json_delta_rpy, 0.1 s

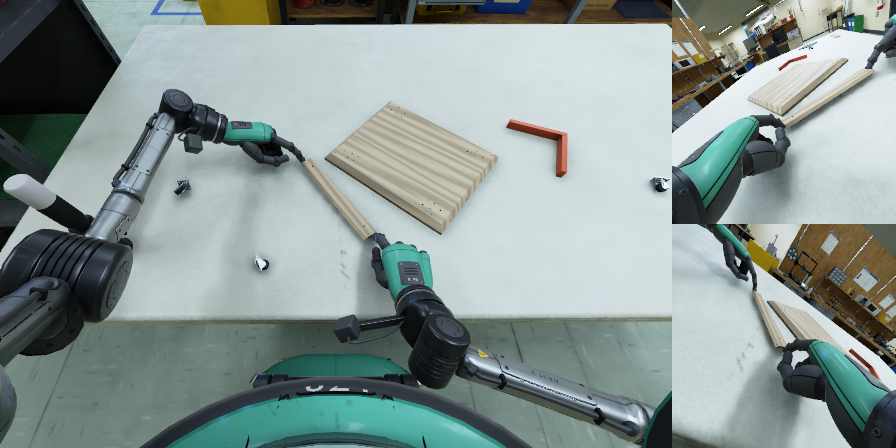R 326 -88 -1, 29 8 -96, 96 -2 29, 0, tips 32 78 94, 28 109 122, 5 41 64, -10 38 58, -22 37 55. L 572 136 0, -15 -32 -93, -39 89 -24, 0, tips 32 -78 94, 28 -108 121, 5 -40 64, -10 -37 59, -22 -37 54. Base. Head 0 52. Camera 133 0 504, 50 0 -87, 0 -100 0

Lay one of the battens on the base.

{}
